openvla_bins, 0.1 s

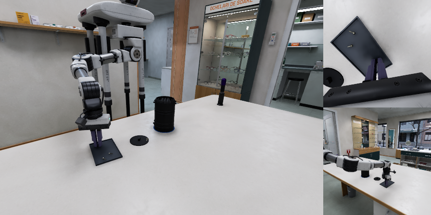R -264 148 625, 0 95 31, -99 4 -15, 6. Base. Camera 377, 3 -94 -34

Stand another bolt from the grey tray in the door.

135 119 128 112 121 112 12 128 128 128
